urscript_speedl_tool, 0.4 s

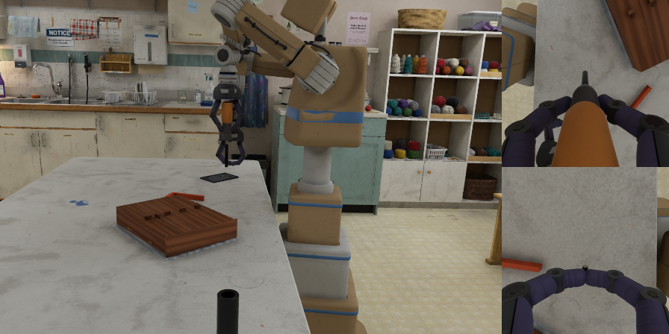R -62 376 1633, 1 100 7, 99 0 -15, 0, tips 0 -7 130, 0 6 130. L -74 210 1473, 1 100 -1, -96 0 -27, 23, tips 0 20 146, 0 -20 145. Base. Camera 506, 1 23 97, 100 -3 0

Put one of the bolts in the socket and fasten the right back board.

speedl(in_tool([-0.025, 0.008, -0.004, -0.04, 0.00, 0.73]), a=5) # right
rq_move(255) # right
set_thumb([0.000, 0.000, 0.000]) # right
set_index([0.000, 0.000, 0.000]) # right
speedl(in_tool([0.000, 0.000, 0.000, 0.00, 0.00, 0.00]), a=5) # left
rq_move(238) # left
set_thumb([0.000, 0.000, 0.000]) # left
set_index([0.000, 0.000, 0.000]) # left
set_base([0.000, 0.000, 0.000])
